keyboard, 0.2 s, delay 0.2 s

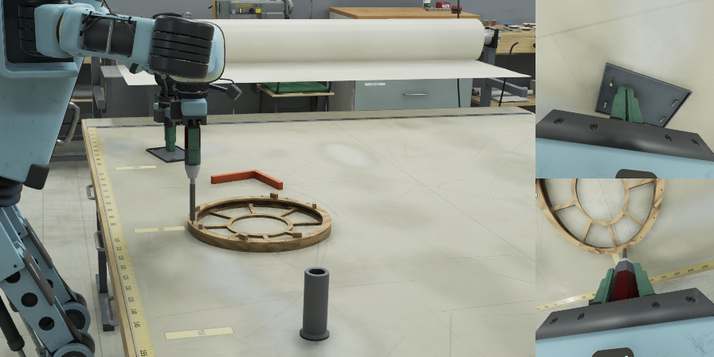R -144 448 1713, 0 100 0, 16 0 -99, 32. L -265 605 2393, 0 100 0, 58 0 -82, 2. Base. Camera 620, 1 28 96, 100 -2 0

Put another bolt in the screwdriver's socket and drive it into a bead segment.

R> a1 f4 x32 L> d5 r17 s9 k3 e3 x1
